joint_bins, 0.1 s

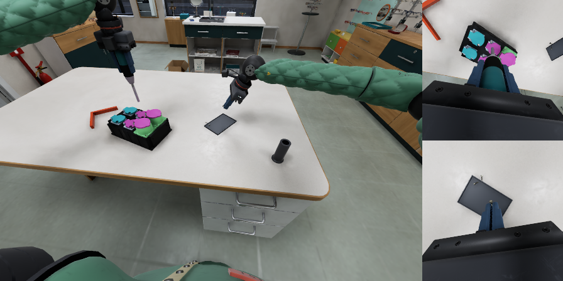R joints 91 35 -93 103 -83 61 -32, 785 13 100, 7 44 -89, 99 9 13, 2. L joints 105 64 -88 108 101 -103 44, 710 404 283, 0 1 -100, 0 -100 -1, 36. Torso joints 519. Base. Camera 142 12 519, 69 8 -72, 12 -99 0

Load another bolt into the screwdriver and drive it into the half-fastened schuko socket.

121 132 137 132 131 111 130 7 128 121 130 126 129 128 134 68 128 128 128 128
